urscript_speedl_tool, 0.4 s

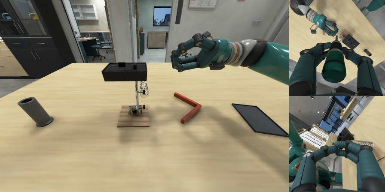R 77 61 278, -99 0 -10, -6 79 61, 0, tips 0 -6 128, 12 3 130, -12 3 130. L 76 -150 283, 1 100 -1, -80 0 -60, 22, tips 0 19 144, 12 -20 146, -12 -20 146. Base. Head 0 35. Camera 285, 0 58 82, 100 0 0

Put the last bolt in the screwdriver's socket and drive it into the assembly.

speedl(in_tool([0.000, 0.000, 0.000, 0.00, 0.00, 0.00]), a=5) # right
rq_move(255) # right
set_thumb([0.000, 0.000, 0.000]) # right
set_index([0.000, 0.000, 0.000]) # right
set_middle([0.000, 0.000, 0.000]) # right
speedl(in_tool([-0.005, 0.003, 0.093, 0.04, -0.04, -0.84]), a=5) # left
rq_move(242) # left
set_thumb([0.000, 0.000, 0.000]) # left
set_index([0.000, 0.000, 0.000]) # left
set_middle([0.000, 0.000, 0.000]) # left
set_base([0.000, 0.000, 0.000])
set_head([0.00, 0.00])
